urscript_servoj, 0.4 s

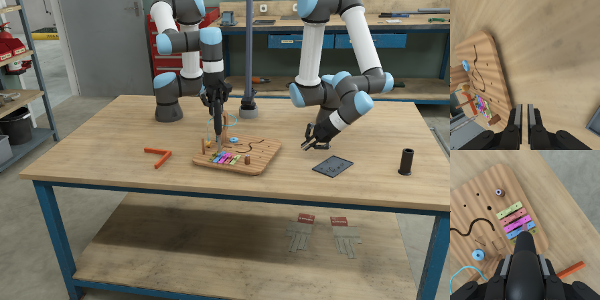R joints 26 15 88 104 90 157, 537 -36 247, 2 1 -100, 75 -66 1, 30. L joints -25 10 126 107 55 -57, 478 311 81, -13 -68 -72, 35 65 -68, 6. Camera 1915 318 796, -87 -21 -46, -21 98 -5
servoj([0.4546, 0.2631, 1.5352, 1.8182, 1.5645, 2.7434]) # right
rq_move(165) # right
servoj([-0.4282, 0.1674, 2.2003, 1.8658, 0.9669, -0.9994]) # left
rq_move(237) # left

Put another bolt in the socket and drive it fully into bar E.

servoj([0.4327, 0.2654, 1.5592, 1.8395, 1.5711, 2.7441]) # right
rq_move(194) # right
servoj([-0.3842, 0.1385, 2.2089, 2.0050, 1.0802, -1.3963]) # left
rq_move(231) # left
